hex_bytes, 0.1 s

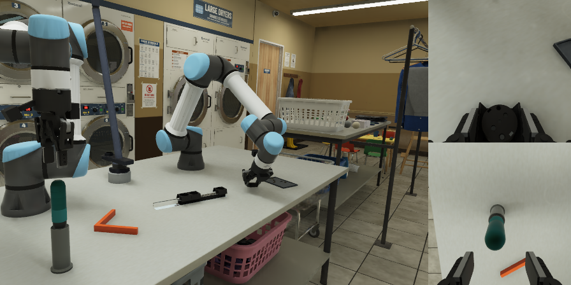R -352 164 700, 0 100 0, -78 0 62, 56. L 185 396 1347, -16 74 65, 97 0 23, 45. Camera 1196, 1 17 99, 100 -4 0

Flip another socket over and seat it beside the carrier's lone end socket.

7FE7FF8008008007FF5918398037F97DB65885490B
